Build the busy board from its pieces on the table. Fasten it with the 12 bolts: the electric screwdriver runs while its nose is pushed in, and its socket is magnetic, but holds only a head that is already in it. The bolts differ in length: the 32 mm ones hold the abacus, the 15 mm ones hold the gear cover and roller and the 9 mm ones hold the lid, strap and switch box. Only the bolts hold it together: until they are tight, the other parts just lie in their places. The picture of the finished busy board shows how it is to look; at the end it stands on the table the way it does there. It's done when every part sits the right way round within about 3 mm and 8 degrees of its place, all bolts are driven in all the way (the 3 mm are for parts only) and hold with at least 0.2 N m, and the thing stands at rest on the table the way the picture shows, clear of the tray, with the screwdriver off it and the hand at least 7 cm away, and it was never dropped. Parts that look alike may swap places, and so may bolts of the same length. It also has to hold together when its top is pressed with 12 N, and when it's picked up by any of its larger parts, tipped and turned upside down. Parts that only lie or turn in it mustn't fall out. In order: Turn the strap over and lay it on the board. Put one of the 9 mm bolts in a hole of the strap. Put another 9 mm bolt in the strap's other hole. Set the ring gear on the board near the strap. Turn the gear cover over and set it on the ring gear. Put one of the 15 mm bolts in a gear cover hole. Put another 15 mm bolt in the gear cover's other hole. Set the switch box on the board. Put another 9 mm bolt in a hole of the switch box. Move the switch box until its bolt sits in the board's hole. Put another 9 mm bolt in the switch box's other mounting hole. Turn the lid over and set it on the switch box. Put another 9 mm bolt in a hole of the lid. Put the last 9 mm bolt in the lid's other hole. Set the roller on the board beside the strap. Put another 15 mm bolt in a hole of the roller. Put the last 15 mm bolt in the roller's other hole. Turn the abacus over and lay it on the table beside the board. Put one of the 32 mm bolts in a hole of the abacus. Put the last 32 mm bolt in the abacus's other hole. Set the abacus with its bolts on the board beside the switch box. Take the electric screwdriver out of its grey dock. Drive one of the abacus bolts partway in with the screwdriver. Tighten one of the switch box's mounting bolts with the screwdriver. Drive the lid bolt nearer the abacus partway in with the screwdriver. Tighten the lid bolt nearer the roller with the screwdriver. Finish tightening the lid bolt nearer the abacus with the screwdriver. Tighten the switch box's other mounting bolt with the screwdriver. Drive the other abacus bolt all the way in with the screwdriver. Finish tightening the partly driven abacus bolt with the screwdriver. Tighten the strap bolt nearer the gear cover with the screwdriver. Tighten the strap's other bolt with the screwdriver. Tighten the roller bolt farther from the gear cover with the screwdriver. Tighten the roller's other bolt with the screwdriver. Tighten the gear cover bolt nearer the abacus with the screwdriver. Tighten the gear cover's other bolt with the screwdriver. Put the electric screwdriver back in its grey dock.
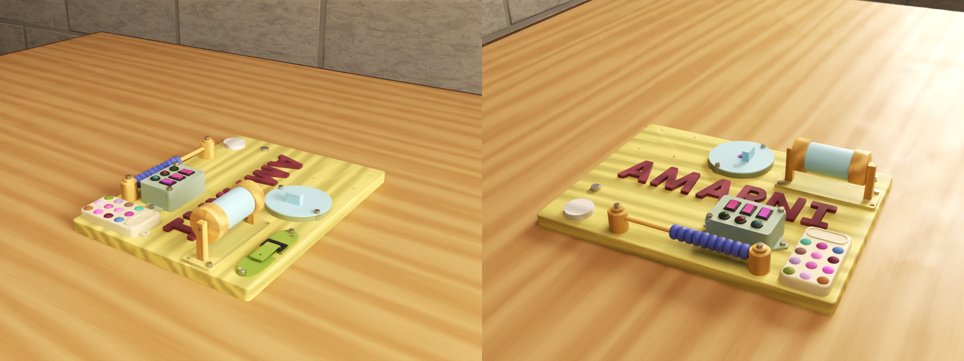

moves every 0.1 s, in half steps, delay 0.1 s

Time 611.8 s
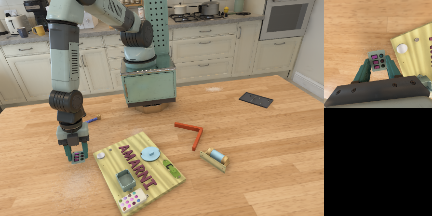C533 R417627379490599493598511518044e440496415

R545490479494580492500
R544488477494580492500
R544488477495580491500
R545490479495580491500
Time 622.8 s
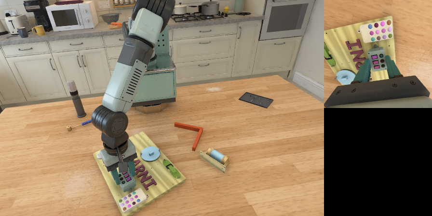C533 R460632358500600501416501446044e492514404

hold
hold
hold
hold
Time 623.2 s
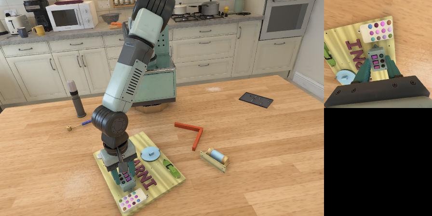C533 R460632358500600501416501446044e492514404

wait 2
R500500500500498500514
R500500500500498500507
R500500500500500500500
hold
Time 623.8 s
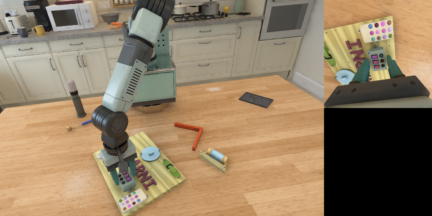C533 R460632358500600501416501446058e492514404

hold
hold
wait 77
R500494500
R503482501500498500500
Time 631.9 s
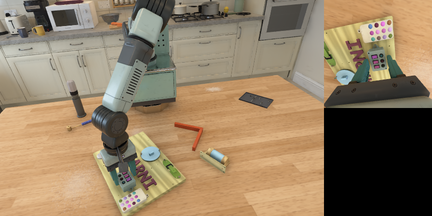C533 R460632358500600501416501446051e492514404

R515470503500488500500
R541468510500470500500
R567474519498450501500
R586488530498434501500
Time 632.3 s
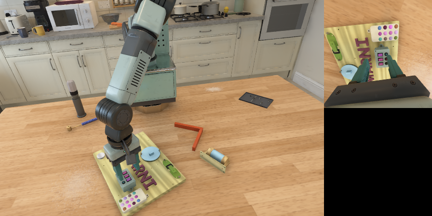C533 R467626360500600500428500430051e496507408

R592500533498428501497
R596506538499424503507
R599506543499422503490
R594506546501424502496
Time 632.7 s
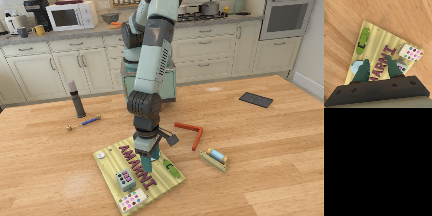C533 R487626368498600499474498403048e503501414

R593502548500422500492
R594500555500420500500
R590500557498422501492
R589502557499420503500
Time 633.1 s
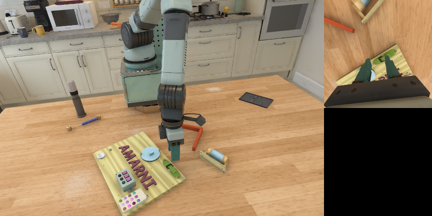C533 R506627379499600497531498405036e509497420

R581504555499422503496
R579506556499422503500
R579506560499422503496
R580504562499422503500
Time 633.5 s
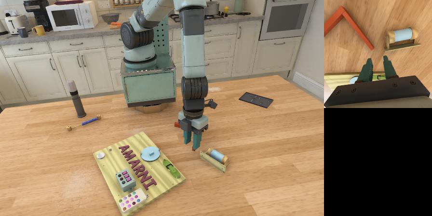C533 R523628391498600495577498436028e516495427

R577504561499422503496
R577504561499420503500
R575504558499420503500
R573506552499422503500
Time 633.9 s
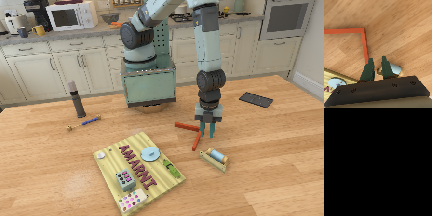C533 R539628403499600494599500488024e524495434

R573506552499422503500
R577506557499422503500
R581504559497422504503
R581504559496422502500
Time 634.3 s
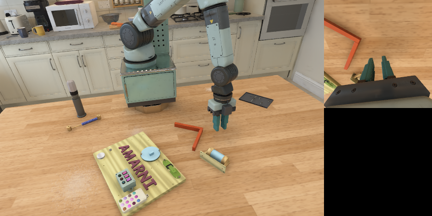C533 R554630414501600493590502543024e531496442

R579502560497422504500
R580500562497422504495
R582498561497426504500
R585502564496426502500
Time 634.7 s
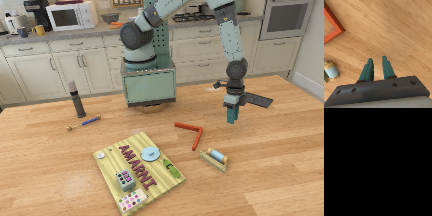C533 R571630427503600492553506584026e538498450

R584504562496430502506
R584504562497432504500
R589502566497434504500
R585504568496438502500
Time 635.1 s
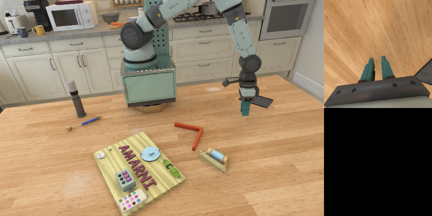C533 R589630440504600491507508599022e544503457

R585504568496438502500
R583506563496442502500
R584508566496444502500
R582508570496448502500
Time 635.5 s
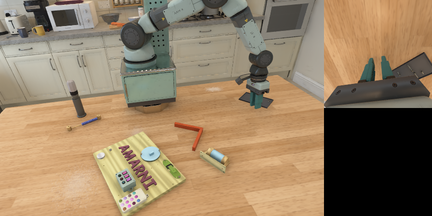C533 R606632454506599491465511593022e549511462

R582506575498448501500
R580504571498450501500
R579506569496454502500
R567512560496462500500
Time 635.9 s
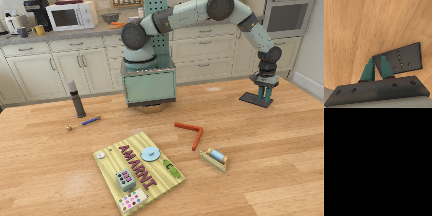C533 R623633469508599492434511575022e555523468

R553514549497470499500
R535510533499480498500
R520504517500488500500
R508502507
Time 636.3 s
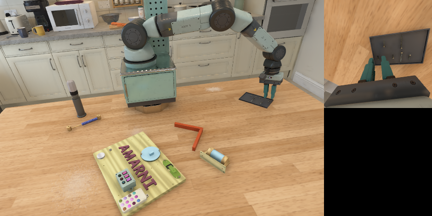C533 R631635476509599492423512563022e558532473

hold
R500500500
R500500500
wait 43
R500500500500500500493
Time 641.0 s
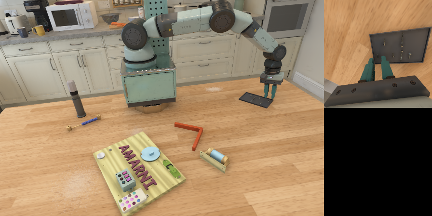C533 R631635477509599492423512562022e558532473

R500506500500504500500
R499514498501508497493
R500522500501510497500
R500522500502508499500
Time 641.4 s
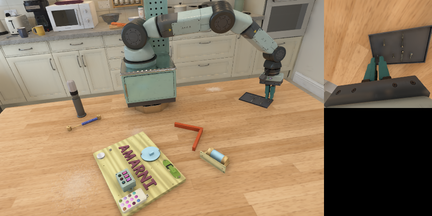C533 R631637476510599492426513566011e558534473

R501518502
R502512499
R500508500
hold
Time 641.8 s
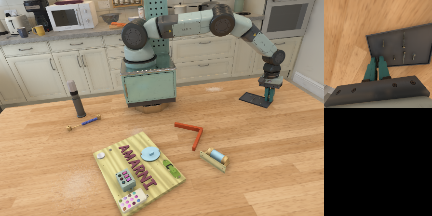C533 R632640476510599492427512567011e558536474

hold
R500502500500500500489
hold
hold
hold
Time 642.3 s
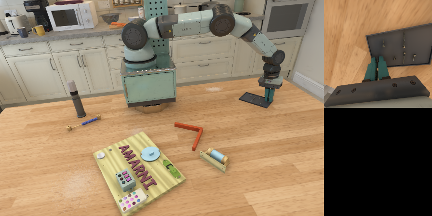C533 R632640476510599492427513567006e558536474

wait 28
R497492499
R495480496
R479474482500502500500
R452478464501504502500
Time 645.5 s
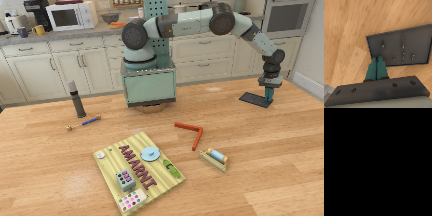C533 R631638476510599492427513567006e558532472

R429484451499506503500
R417486444499506503500
R412488440501506502500
R408490433501508502500
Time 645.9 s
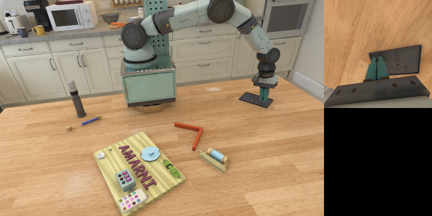C533 R616634466509599491429512570006e552517464

R406492432501510502500
R408496440500508504500
R410496443500508504500
R410496443501510502500
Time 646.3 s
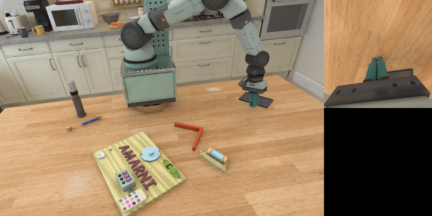C533 R597633453507599492434511574006e546507457

R413494442501510502500
R411494438501510502500
R414494439502512504500
R413494437502512504500
